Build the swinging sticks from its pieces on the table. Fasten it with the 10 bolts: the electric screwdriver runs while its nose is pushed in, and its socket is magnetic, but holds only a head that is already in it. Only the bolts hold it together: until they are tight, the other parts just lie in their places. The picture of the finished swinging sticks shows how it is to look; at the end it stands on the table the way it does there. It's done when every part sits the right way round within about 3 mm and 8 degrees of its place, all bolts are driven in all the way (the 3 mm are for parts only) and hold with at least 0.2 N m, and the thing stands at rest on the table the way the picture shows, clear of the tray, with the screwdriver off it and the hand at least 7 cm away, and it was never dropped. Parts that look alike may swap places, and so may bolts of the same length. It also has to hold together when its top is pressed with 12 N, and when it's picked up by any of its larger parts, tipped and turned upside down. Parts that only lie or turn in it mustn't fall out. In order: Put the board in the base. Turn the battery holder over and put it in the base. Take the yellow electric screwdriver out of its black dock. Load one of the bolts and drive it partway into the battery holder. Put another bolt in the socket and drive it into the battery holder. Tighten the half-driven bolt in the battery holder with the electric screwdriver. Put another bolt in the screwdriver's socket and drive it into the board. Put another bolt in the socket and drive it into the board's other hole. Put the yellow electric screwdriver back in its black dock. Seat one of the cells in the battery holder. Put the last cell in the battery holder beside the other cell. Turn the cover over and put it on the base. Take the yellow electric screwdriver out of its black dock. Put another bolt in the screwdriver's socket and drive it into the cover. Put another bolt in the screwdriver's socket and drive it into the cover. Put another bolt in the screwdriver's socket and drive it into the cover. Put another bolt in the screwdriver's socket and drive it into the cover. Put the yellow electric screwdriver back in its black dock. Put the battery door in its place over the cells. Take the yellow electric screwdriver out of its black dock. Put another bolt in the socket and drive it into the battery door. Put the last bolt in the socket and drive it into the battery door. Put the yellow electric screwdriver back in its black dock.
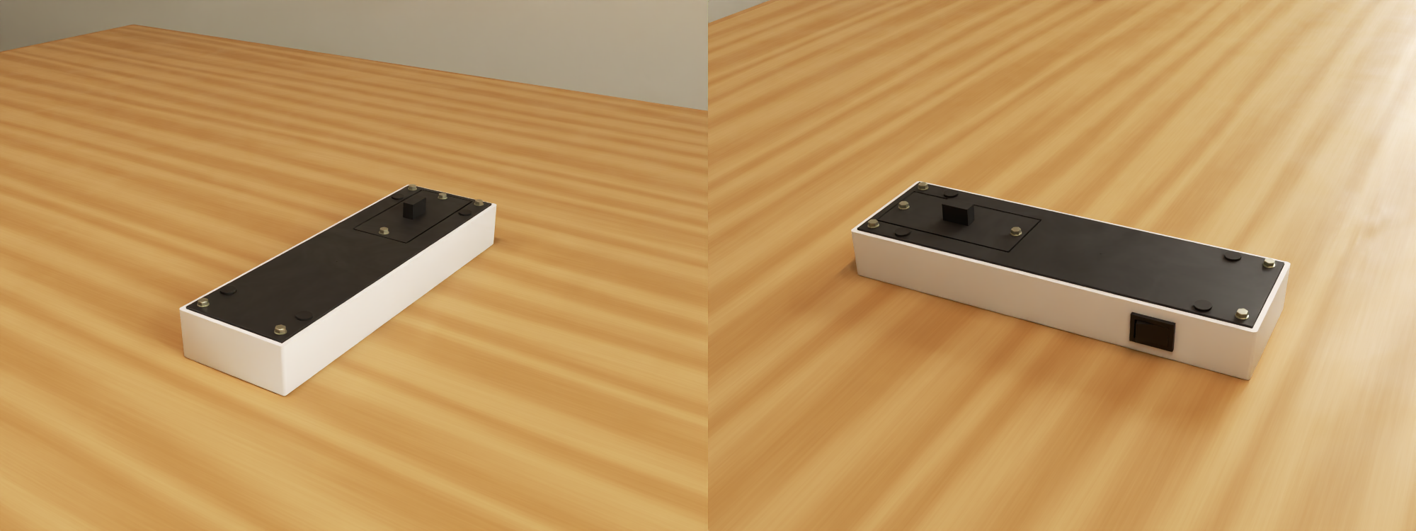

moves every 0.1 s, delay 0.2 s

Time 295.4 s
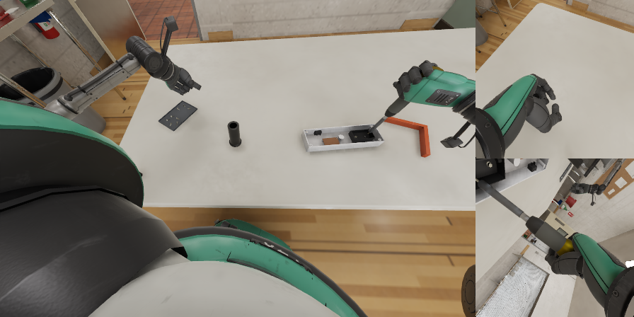C561 R613571351510506599401508510000t535562604i520536571m506534570r491530566l478529564e598578228 L461593379560579509557465426002t517466606i518441608m507457574r490460566l478461560e392552289 E526554

L472518490495491517500
L472519488495491517500
L472519485495491517500
R500499499 L471520483494490516500
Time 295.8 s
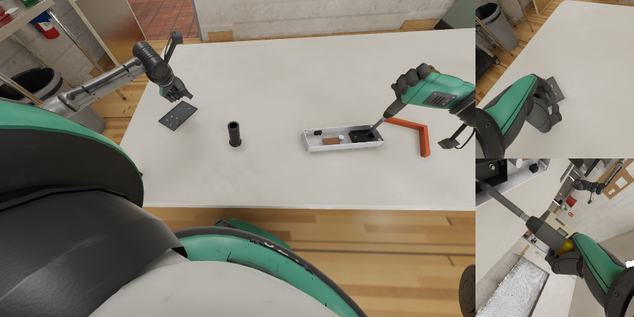C561 R613572351510506599401508510000t535562604i520536571m506534570r491530566l478529564e598578228 L449600376540591510573475437002t517466606i518441608m507457574r490460566l478461560e392548290 E526554

L470521481494491516500
L470522480494491516500
L472521480495491516500
Rr499511489 L475519481496492514500
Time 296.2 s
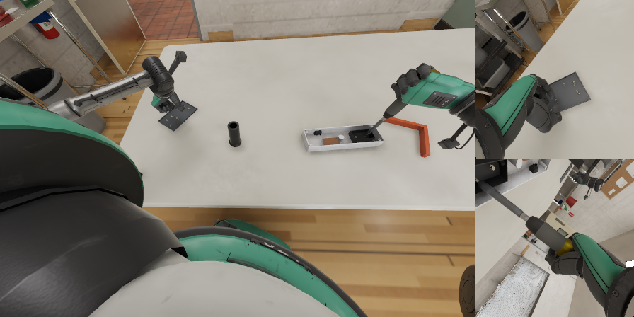C561 R613572351510506599401508510000t535562604i520536571m506534570r491530566l478529564e598578228 L436609369517598507585489449002t517465606i518441608m507457574r490460566l478461560e391547291 E526554

Rm499509487 L481514485497494510500
L486509490498496507500e500500501
L492505494498498504500
L497501498499499502500
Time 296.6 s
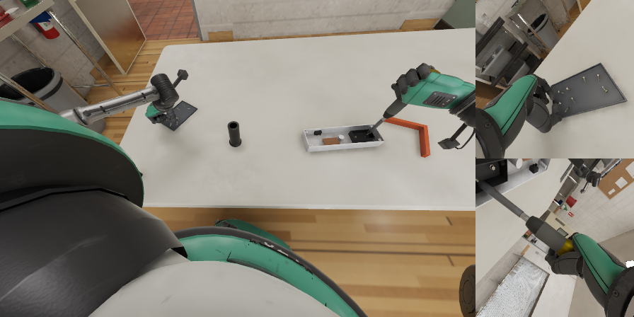C561 R613572351510506599401508510000t535562604i520536571m505535570r491530566l478529564e598578228 L426616362500600503591501458002t517465606i518441608m507457574r490460566l478461560e392549290 E526554

hold
hold
hold
hold
